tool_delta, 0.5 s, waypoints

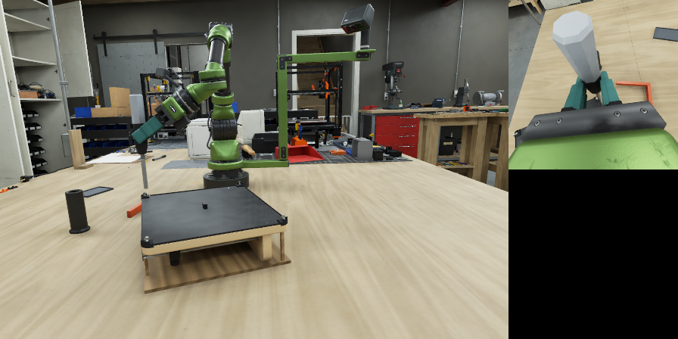R -275 67 765, -82 57 -6, -7 0 100, 28. Camera 301, -1 20 98, 100 3 0

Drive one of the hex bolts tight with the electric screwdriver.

R497490505500500500472
